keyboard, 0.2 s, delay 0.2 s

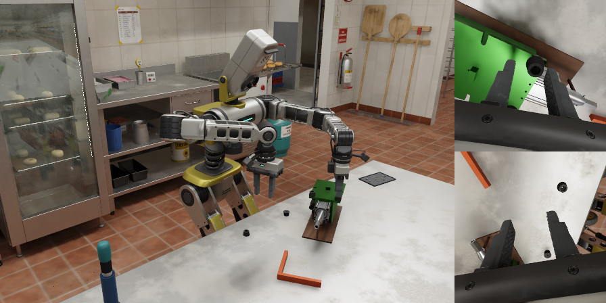R 118 596 1192, 0 100 0, -86 0 51, 40. L 402 655 1313, 0 100 0, -17 0 -99, 36. Base. Camera 798, 0 35 94, 100 1 0

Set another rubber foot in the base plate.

R> d19 f18 w34 e1 L> d11 r13 w39 z4
